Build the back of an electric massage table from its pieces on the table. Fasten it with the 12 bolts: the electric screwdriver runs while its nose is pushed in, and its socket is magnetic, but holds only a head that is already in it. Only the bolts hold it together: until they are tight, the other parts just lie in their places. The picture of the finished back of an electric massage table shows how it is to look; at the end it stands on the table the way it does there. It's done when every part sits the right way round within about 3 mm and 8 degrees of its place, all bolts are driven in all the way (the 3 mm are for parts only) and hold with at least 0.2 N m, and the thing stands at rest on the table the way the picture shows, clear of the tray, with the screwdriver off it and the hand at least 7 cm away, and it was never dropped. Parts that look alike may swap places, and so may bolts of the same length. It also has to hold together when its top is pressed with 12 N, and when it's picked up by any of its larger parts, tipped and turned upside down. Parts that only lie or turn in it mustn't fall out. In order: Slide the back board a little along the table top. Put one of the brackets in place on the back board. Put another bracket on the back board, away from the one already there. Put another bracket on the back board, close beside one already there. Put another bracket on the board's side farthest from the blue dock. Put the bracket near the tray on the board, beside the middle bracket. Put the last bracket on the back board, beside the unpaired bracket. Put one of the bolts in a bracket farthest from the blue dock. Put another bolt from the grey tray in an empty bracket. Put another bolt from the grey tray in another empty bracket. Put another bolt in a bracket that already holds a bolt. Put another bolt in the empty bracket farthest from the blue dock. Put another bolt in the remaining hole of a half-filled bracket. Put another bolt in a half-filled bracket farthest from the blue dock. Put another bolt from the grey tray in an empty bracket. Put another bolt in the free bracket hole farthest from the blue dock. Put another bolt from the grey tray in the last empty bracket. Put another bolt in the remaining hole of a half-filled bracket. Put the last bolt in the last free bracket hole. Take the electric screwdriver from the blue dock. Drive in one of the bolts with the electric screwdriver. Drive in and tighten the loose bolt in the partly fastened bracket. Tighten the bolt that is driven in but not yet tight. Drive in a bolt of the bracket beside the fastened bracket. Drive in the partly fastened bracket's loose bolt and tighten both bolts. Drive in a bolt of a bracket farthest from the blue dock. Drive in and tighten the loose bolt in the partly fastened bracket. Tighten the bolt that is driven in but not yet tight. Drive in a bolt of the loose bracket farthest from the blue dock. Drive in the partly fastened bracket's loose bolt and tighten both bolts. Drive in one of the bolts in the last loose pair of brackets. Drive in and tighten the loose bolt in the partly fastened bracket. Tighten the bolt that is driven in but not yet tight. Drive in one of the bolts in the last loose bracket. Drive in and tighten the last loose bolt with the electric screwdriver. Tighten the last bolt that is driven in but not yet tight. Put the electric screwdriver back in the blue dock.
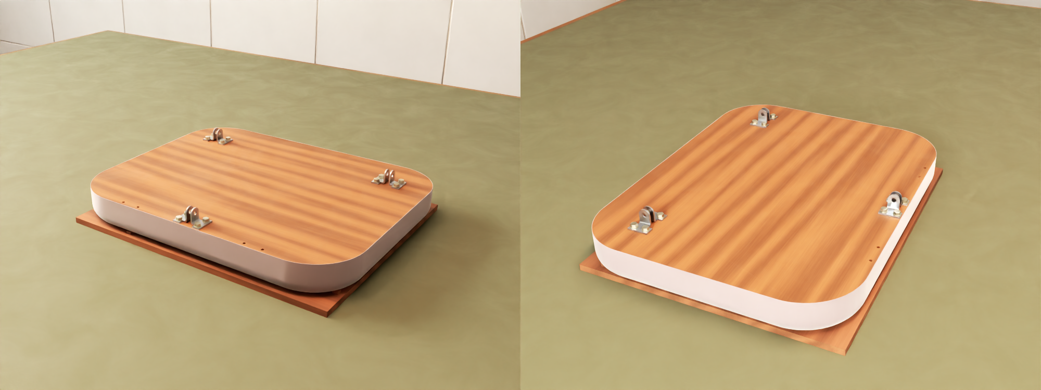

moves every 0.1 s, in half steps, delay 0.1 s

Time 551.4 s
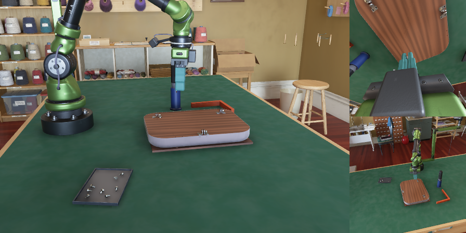C518 R500560498493600501477500403005e436466510

R450550514502560504500
R458548511501550501500
R469544507500538500500
R480538504500526500500
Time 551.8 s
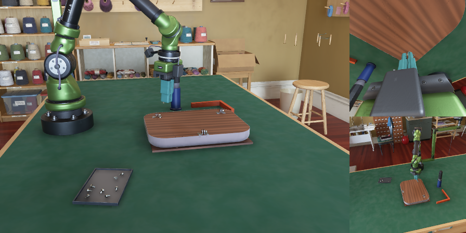C518 R491570500493600505442500418005e435465511

R489532503500516500500
R494528500500510500500
R497518500
R500508500500502500500
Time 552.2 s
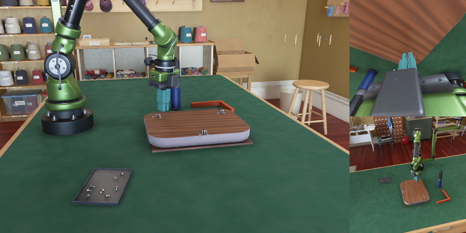C518 R489576501493600505435500424005e437466511

hold
hold
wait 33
R500502500
R500506500
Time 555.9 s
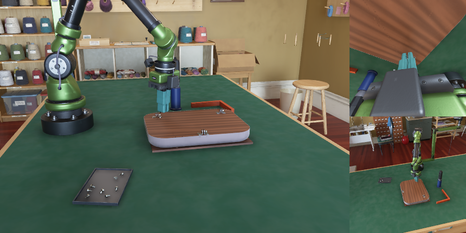C518 R489576501493600505435500424005e438466511

R500510500
R500510500
R500508500
R499508499
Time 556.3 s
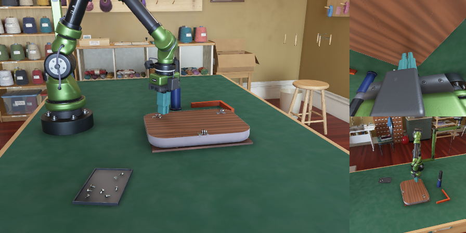C518 R490578500493600505435500424005e439467511

R499508499
R500506500
R500504500
R499504501
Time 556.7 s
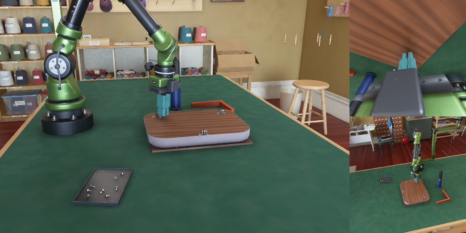C518 R489579500493600505435500424005e440467511

hold
R500504500
hold
R501502501
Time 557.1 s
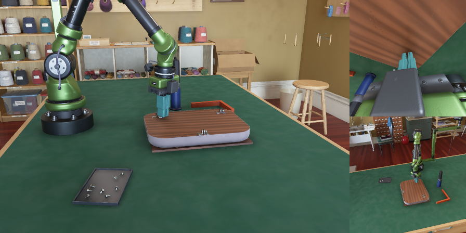C518 R489580500493600506435500424005e440468511

R501502501
hold
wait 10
R501502499
R501504499
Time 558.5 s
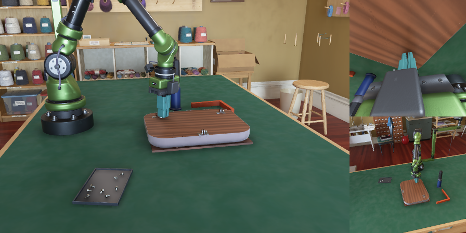C518 R489580501493600505435500424005e441468511

R500504500
R500506500
hold
hold
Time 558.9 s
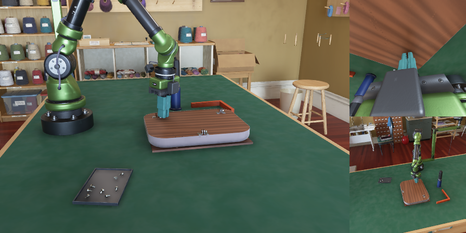C518 R490581500493600506435500424005e441468511

hold
hold
hold
hold
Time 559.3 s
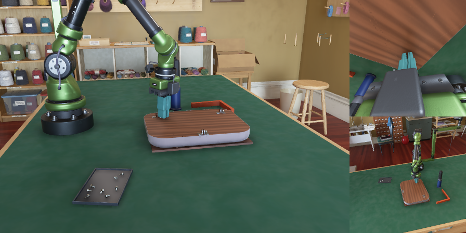C518 R490581500493600506435500424005e441468511

hold
hold
hold
hold
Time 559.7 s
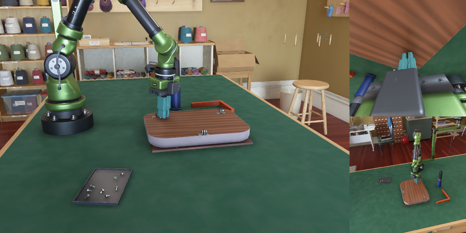C518 R490581500493600506435500424005e441468511

R499504501
hold
R497504500
R499504499
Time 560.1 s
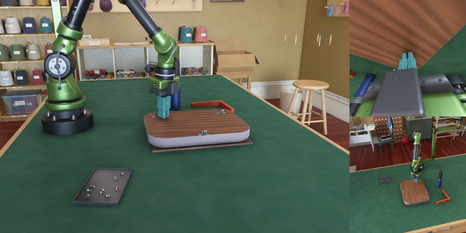C518 R490581500493600506435500424005e441468511

hold
R503502500
R501502501
R500504503
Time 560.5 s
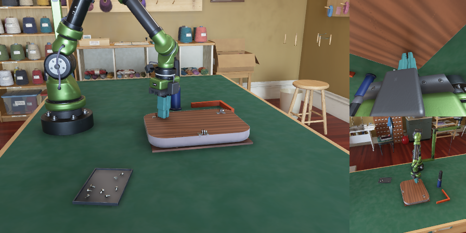C518 R490581500493600506435500424005e441468511

R496504502
R496504499
R497504497
R500502497
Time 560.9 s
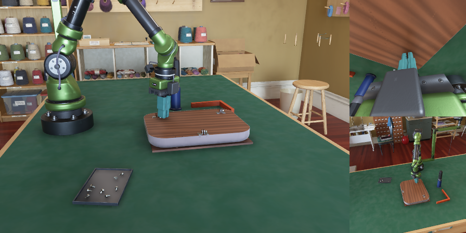C518 R489581500493600506435500424005e441468511

R501502499
hold
R501504501
hold
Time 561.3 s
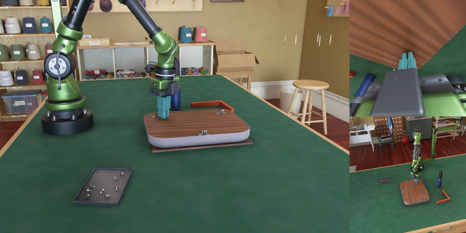C518 R490581500493600506435500424005e441468511

R499504501
hold
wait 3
R499504499
hold
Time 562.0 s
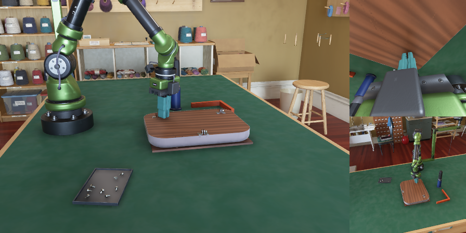C518 R490581500493600506435500424005e441468511

hold
R499504501
R497506503
hold
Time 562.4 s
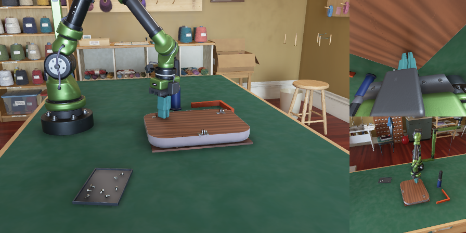C518 R490581500493600506435500424005e441468511

R496506502
R496506499
R499506499
R500506500
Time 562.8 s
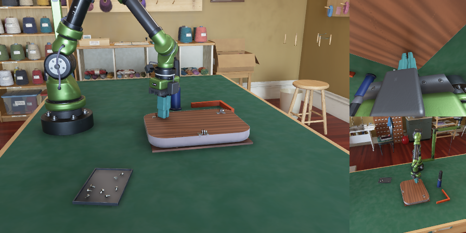C518 R489581500493600506435500424005e441468511

R501506501
R500506506
R499506504
R494506500
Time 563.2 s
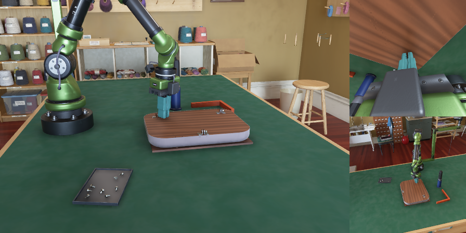C518 R490581501493600506435500424005e441468511

R496506496
R498506496
hold
R499504499
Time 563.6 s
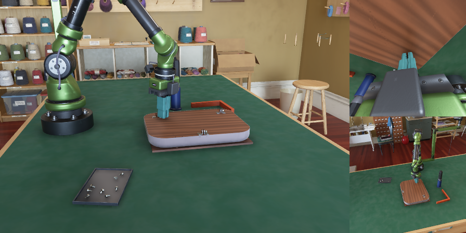C518 R489581501493600506435500424005e441468511

hold
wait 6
R500504500500500500509
R499502501
hold
